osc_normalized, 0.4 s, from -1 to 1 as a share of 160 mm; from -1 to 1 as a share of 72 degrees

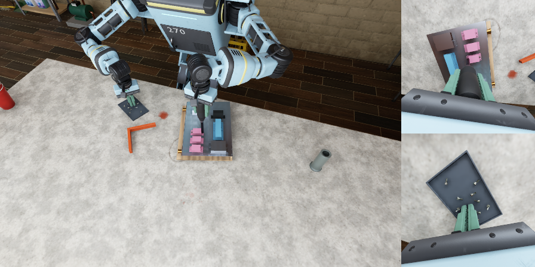R 454 -176 15, 2 1 -100, 66 -75 0, 3. L 531 233 178, 1 1 -100, -12 -99 -1, 37. Base. Camera 1094 458 857, -55 -23 -81, -34 94 -3

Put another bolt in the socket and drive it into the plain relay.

[-0.004, -0.001, 0.000, 0.007, 0.002, -0.001, 1.00, -0.001, 0.001, -0.003, 0.000, 0.000, 0.000, 0.50, 0.000, 0.000, 0.000]
